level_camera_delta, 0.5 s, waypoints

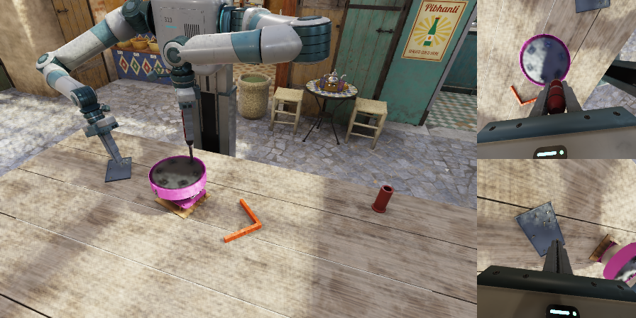R -473 636 856, 33 91 -24, 91 -38 -19, 3. L -154 450 754, 0 100 1, -27 -1 96, 30. Base. Camera 698, 1 59 81, 100 -2 0

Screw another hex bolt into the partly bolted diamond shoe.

R529472469525555437503 L500504500500500500490 B500500500
